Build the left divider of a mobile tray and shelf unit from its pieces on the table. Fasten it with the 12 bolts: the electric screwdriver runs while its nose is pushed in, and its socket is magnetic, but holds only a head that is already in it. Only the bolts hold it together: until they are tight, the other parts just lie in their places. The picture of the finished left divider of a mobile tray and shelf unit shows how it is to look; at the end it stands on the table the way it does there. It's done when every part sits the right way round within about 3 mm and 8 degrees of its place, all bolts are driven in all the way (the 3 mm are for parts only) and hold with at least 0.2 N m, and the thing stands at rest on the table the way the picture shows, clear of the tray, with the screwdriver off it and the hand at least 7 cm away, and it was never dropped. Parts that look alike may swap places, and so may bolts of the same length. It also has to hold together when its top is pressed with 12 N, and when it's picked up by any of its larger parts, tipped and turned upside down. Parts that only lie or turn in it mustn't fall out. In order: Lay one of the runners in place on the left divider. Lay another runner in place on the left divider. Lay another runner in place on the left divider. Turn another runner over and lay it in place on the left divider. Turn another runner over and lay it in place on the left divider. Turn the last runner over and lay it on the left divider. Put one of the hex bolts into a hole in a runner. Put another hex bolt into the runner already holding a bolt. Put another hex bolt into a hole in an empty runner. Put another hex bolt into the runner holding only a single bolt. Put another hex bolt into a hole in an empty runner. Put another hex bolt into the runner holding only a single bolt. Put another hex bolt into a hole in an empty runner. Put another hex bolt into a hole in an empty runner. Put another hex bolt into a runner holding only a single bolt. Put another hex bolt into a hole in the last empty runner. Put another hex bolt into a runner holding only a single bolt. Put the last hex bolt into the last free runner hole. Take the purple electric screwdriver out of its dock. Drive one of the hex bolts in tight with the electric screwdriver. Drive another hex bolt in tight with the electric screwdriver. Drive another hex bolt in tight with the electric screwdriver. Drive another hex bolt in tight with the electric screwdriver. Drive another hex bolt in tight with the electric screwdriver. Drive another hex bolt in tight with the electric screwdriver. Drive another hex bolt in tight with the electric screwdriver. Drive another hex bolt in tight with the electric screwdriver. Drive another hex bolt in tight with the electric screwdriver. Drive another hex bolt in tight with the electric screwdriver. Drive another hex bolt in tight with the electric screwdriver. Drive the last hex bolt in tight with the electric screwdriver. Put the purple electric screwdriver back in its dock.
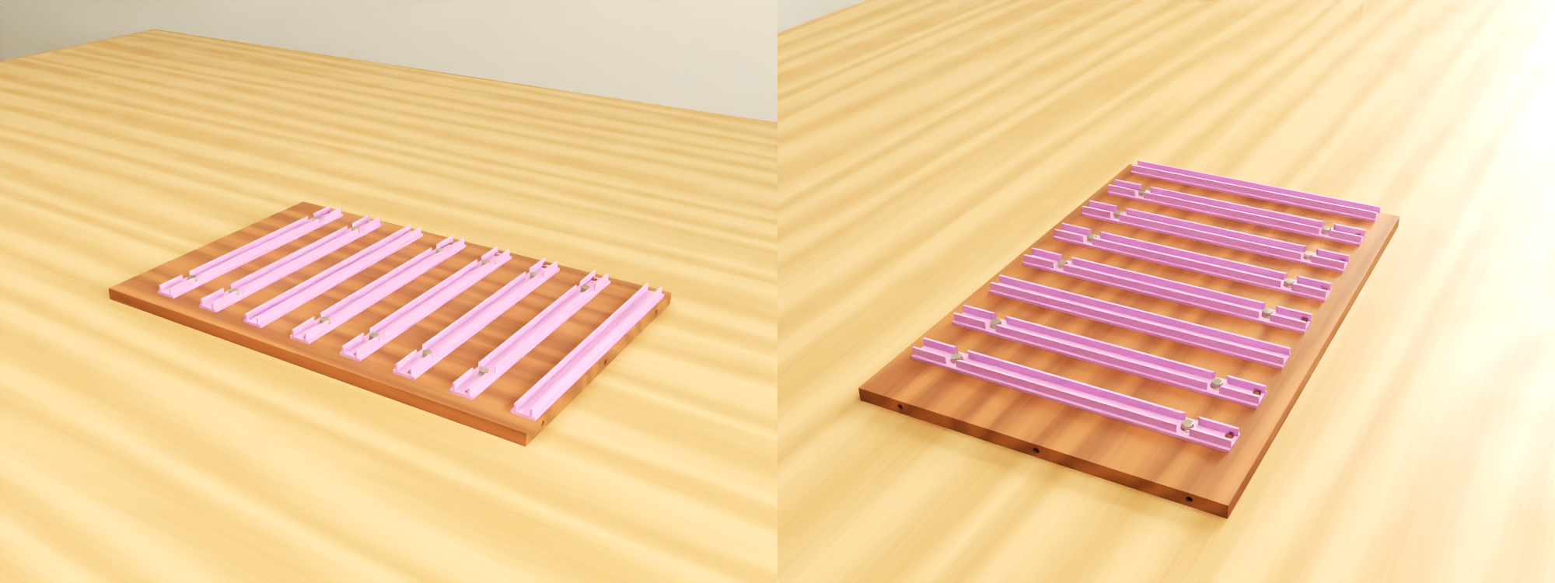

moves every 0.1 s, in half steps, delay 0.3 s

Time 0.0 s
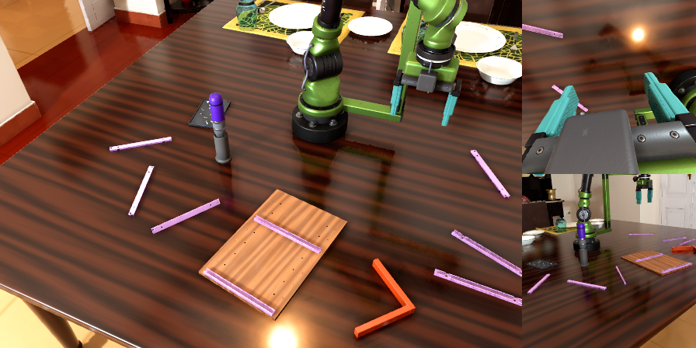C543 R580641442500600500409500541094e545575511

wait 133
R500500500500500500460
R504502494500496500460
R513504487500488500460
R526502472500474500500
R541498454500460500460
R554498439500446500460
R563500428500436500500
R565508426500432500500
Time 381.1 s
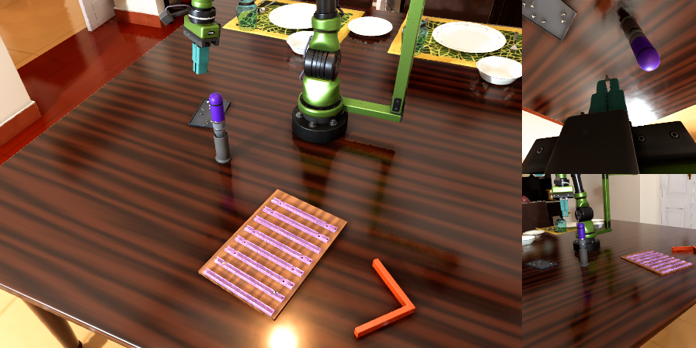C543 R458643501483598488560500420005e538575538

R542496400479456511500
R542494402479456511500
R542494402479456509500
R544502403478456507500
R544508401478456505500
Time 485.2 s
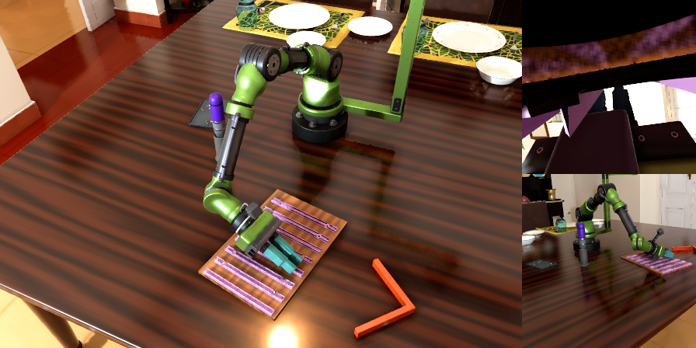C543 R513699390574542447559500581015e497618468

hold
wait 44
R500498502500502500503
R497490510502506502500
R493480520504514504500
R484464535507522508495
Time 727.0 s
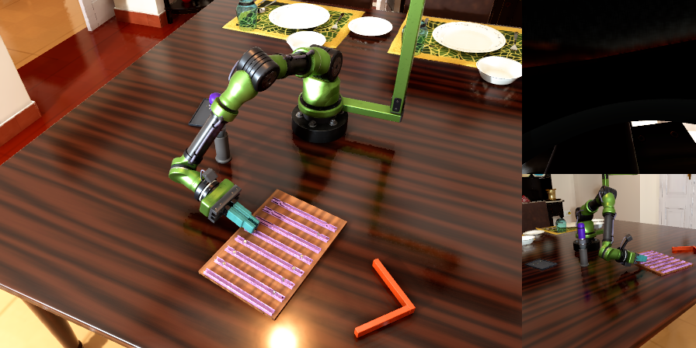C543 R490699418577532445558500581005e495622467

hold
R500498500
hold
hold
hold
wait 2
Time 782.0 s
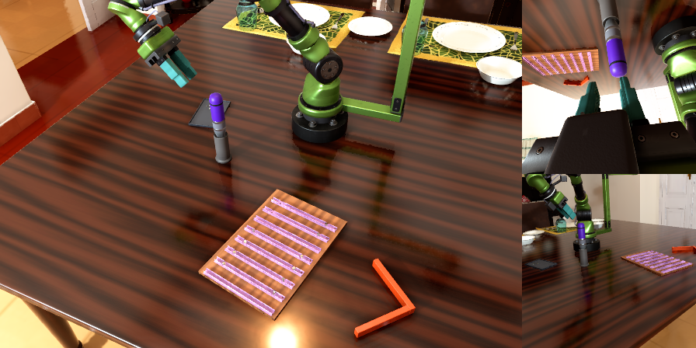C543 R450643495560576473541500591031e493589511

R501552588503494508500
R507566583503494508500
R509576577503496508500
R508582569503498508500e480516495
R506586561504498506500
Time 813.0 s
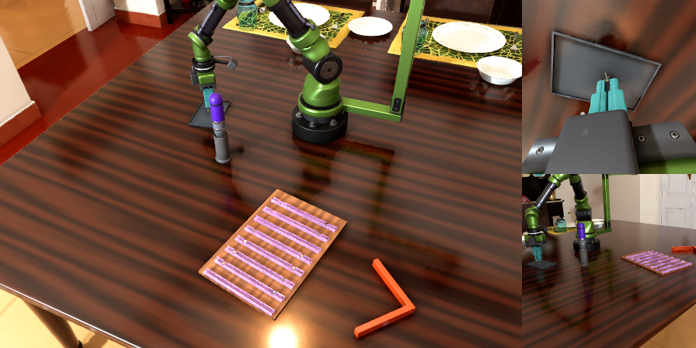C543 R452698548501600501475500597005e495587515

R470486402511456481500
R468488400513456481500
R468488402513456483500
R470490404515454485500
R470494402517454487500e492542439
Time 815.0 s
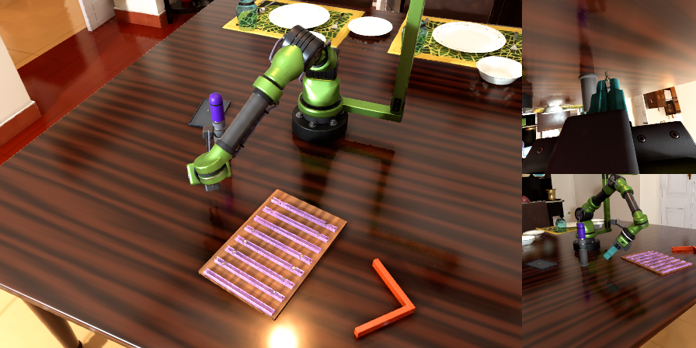C543 R461690456478568570405500470005e519609463

R583508455517460511500
R585510453515460513500
R583514453515460513500
R571516460513466511500
R556520471509472511500
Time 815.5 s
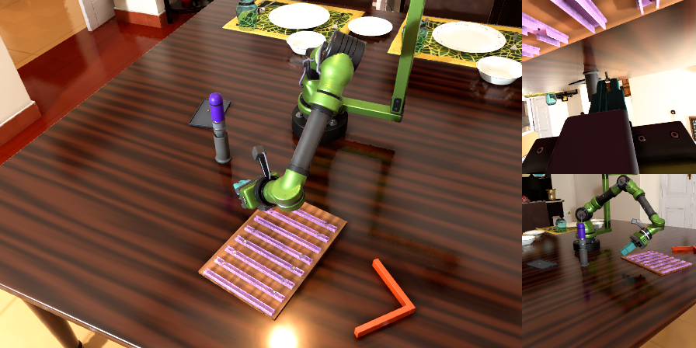C543 R483691444447554566422500437005e540610459

R537516480506482506500
R521512489504490504500
hold
R502502498
hold
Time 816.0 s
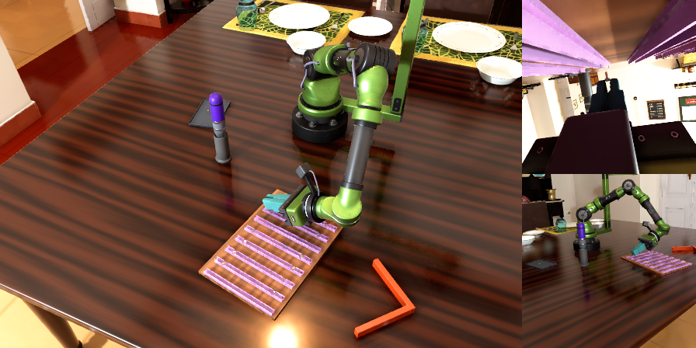C543 R498695436427542554440500420005e556616458

hold
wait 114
R500502502
R500504502
R502506500
R502506498
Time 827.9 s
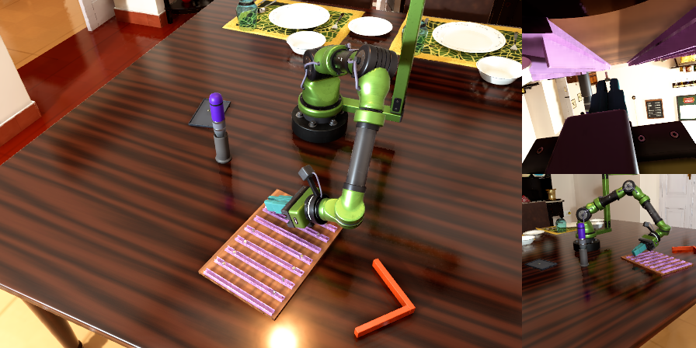C543 R498696435427542554441500419005e557617457

R500504498
R500504500
R500506500
hold
hold
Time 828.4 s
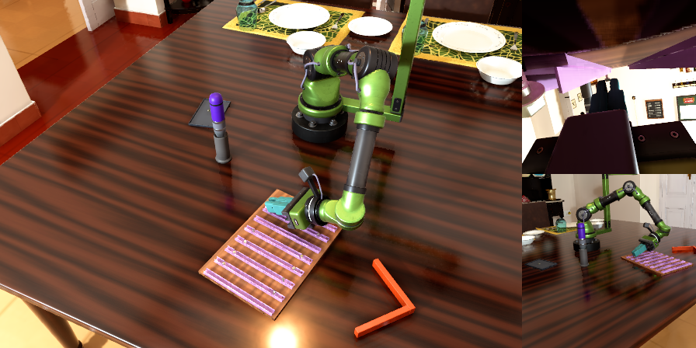C543 R499697435427542554441500419005e557618457

hold
hold
hold
hold
hold
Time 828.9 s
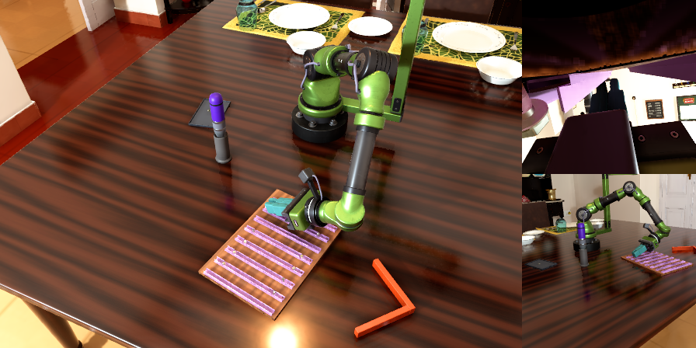C543 R499698435427542554441500419005e557619457

hold
hold
hold
hold
hold
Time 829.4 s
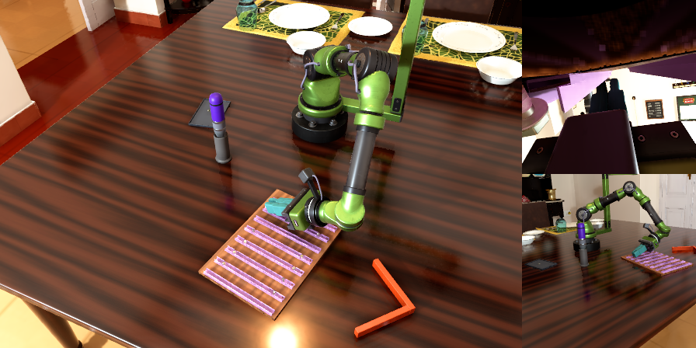C543 R499698435427542554441500419005e557619457

R500502502
R500504502
R500506500
R500506500
R500504500
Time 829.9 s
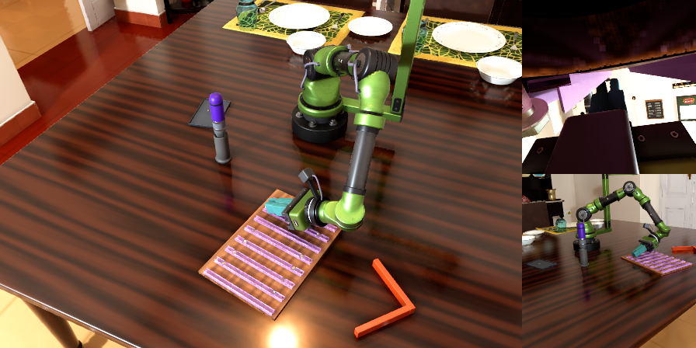C543 R499698435427542554441500419005e557619457

hold
hold
hold
hold
hold
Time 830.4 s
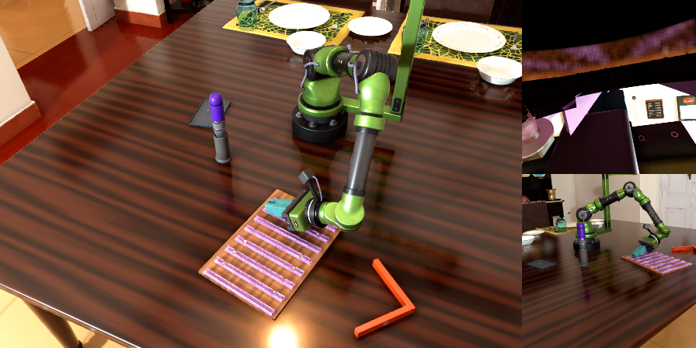C543 R498699435427542554441500419005e557619456

hold
hold
hold
hold
hold
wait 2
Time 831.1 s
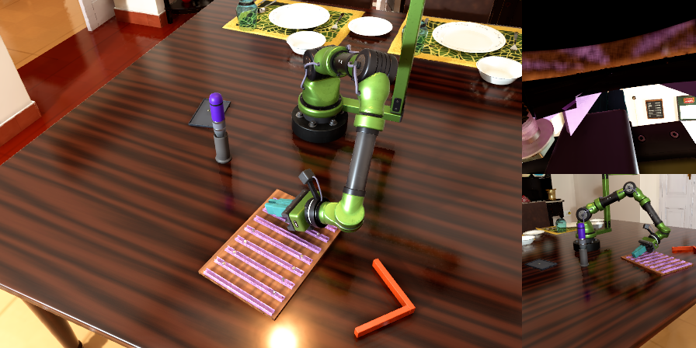C543 R498699435427541554441500419005e557619456

R500500500
hold
hold
hold
hold
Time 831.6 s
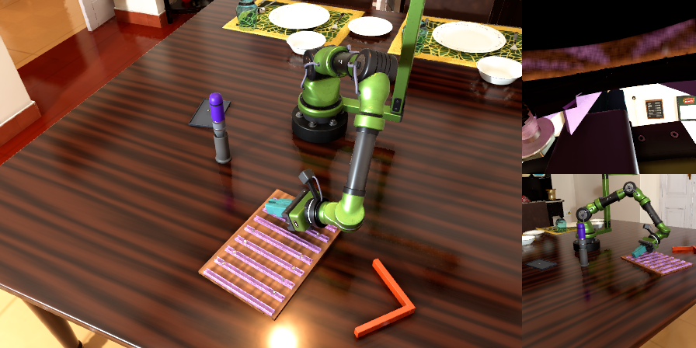C543 R499699435427542554441500419005e557619456

hold
R500500500500498500515
R500500500500498500509
hold
hold
hold
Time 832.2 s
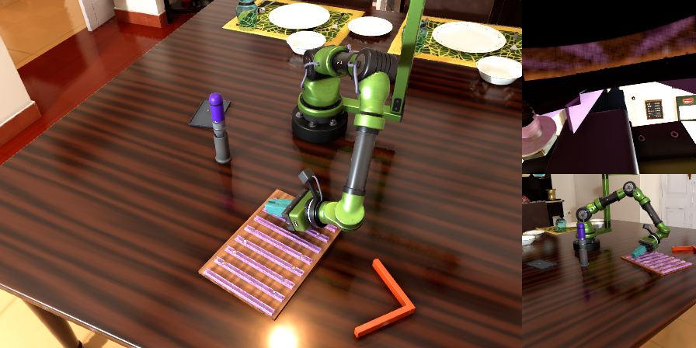C543 R498699435426542553442500419005e557619457

hold
R500500500500502500504
R500496500
R500490500500500500514
R500486500
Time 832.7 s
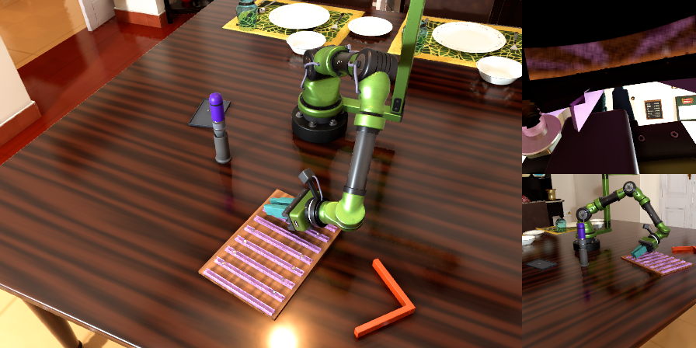C543 R499699435426542553442500419014e557619457

R500486500
hold
R500496500
hold
hold
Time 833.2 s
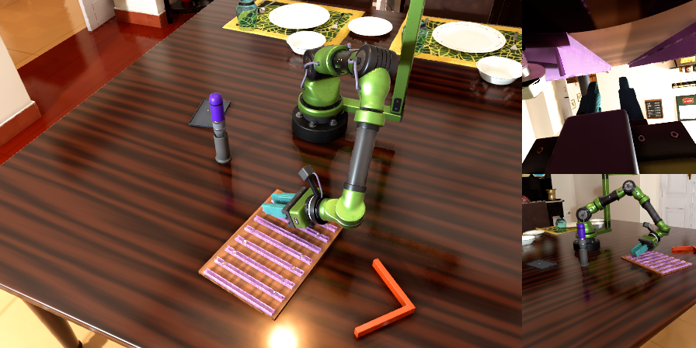C543 R499696435426542553441500419028e557617457

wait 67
R500498502500500500503
R498490506498500498500
R495476510
R493452518496498496500
R488432525496496494495
R484416533495496492500
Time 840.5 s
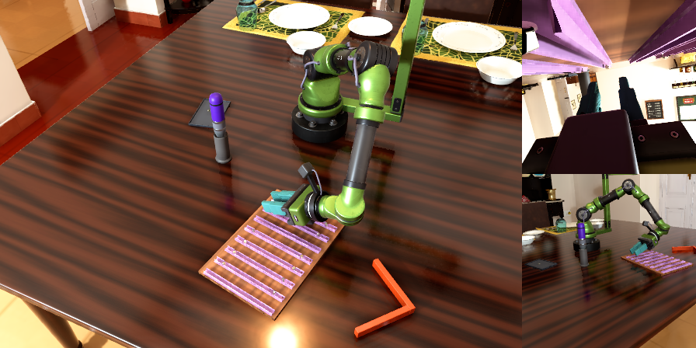C543 R498694436427543553441500419032e557616458

R482408537495498492500
R480406539495498492505
R479406541495496492500
R479404543493496490500
R479406547493496488500
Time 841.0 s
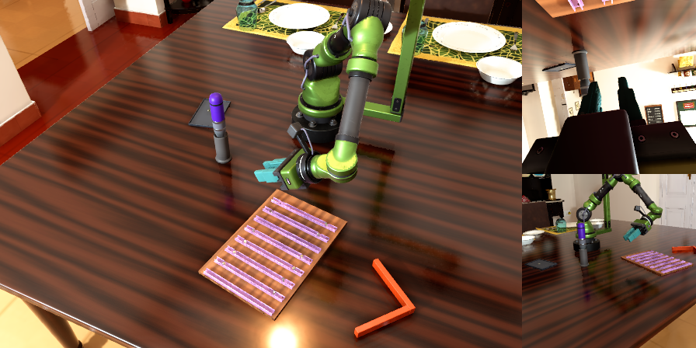C543 R494674444428550549444500417026e554597471

R478414557493496486500
R474424565491494485500
R469440574489494483500
R465458580489494481500
R462474588489492477500
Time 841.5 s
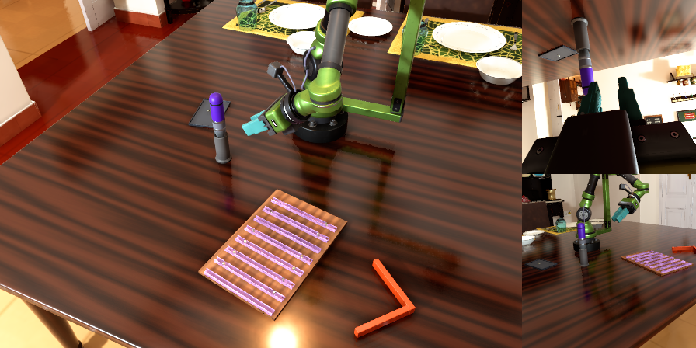C543 R489650457433562541448500415026e545579497

R458486594488492475500
R456496595488492475500e449520637
R454502597488492475500
R456504597488492475500
R458504600488492473500
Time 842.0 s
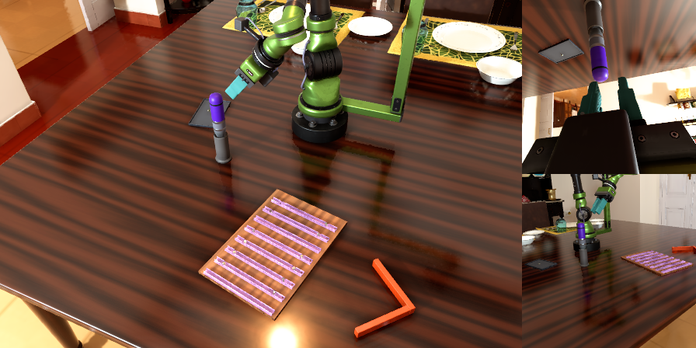C543 R478642480445578528454500411026e531574532

R460506600490490473500
R460508598490490473500e505544578
R462514594490492475500
R462524590492492475500
R462540588493492478500
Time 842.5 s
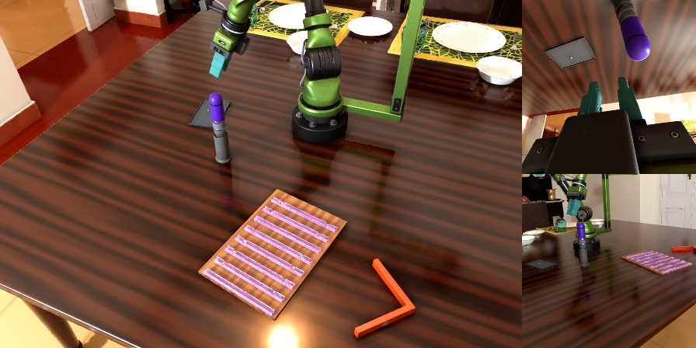C543 R467643506464592515462500407026e526585563

R465556584493492480500e488532535
R470570570493494482500
R472580556495494484500
R475586551497496486500e468534524
R477590549497496486500
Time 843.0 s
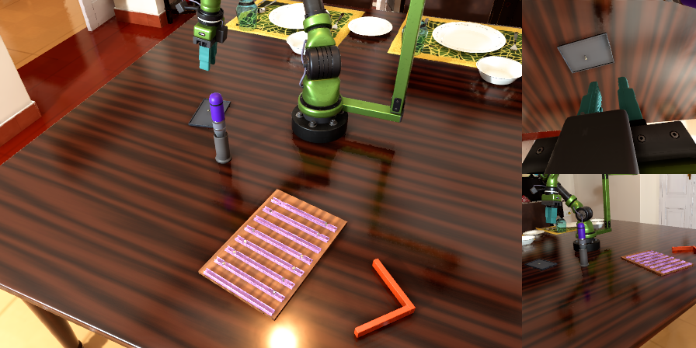C543 R457654529484599504469499405026e526595576

R479594543497496488500
R482598539499496490500e462548524
R484598537499496490500
R488594535497496490500
R492582530497498492500
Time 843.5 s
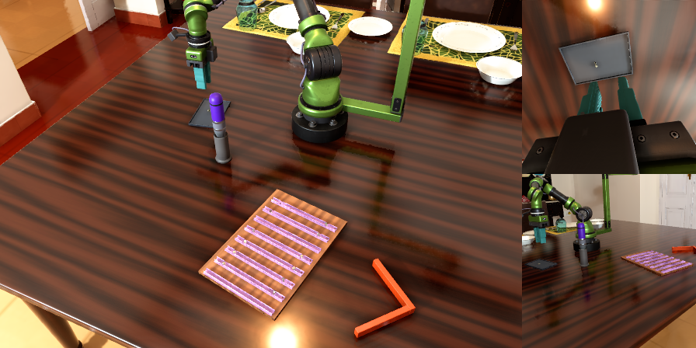C543 R451678542498600500473500404026e517605583

R493566524498498496500
R493544514500498498500
R496526508
hold
hold
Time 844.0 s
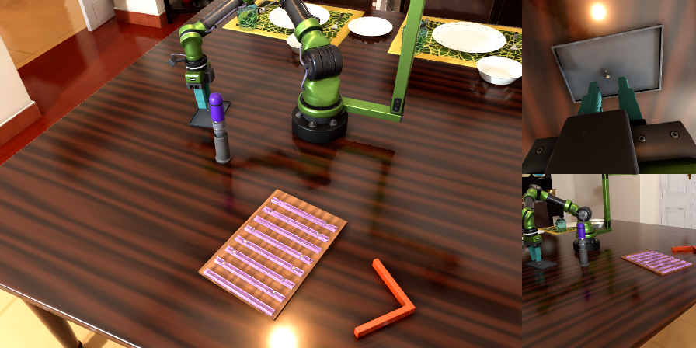C543 R448700550506600498476500403026e509617588

R500500500
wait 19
R498500500500500500490
R494504498500498500500
R490508497500494500500
R492510500
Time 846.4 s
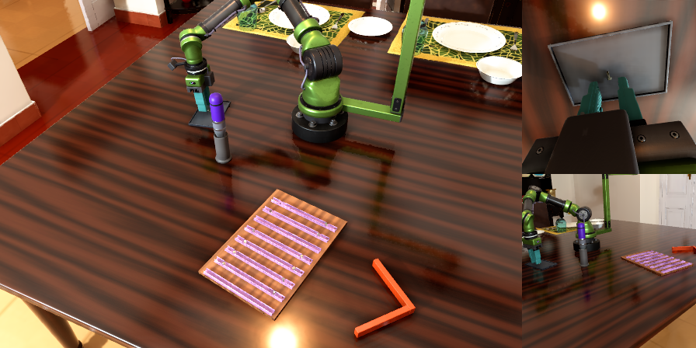C543 R448702550506600498476500403026e508618588

R496510502
R500510502
R500508500
R502506500
Re500508504
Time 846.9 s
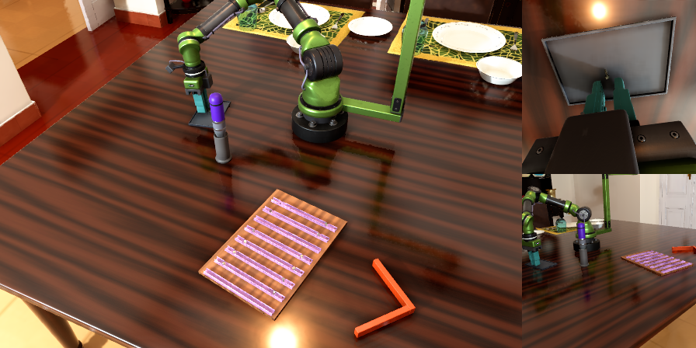C543 R446704550506600499479500402016e506620588

hold
hold
hold
hold
R500502500
